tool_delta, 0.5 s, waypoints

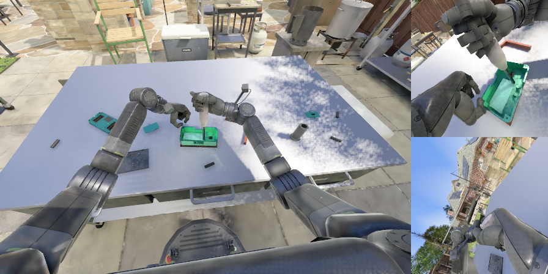R -58 376 447, -88 -26 -41, -45 12 89, 0, tips 36 64 103, 20 35 75, 5 32 74, -9 28 71, -20 27 68. L -96 525 459, 19 97 -16, -62 -1 -79, 1, tips 18 -35 106, 18 -60 108, 6 -44 72, -10 -41 65, -21 -39 58. Base. Head -7 50. Camera 590, 1 80 60, 100 -1 0

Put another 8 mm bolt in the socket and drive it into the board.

R504500500499501499500t497510493i501507478m500512480r498512479l498513480 L500500500500500500501t500501500i500501500m500500501r500500500l500500500 B500500500
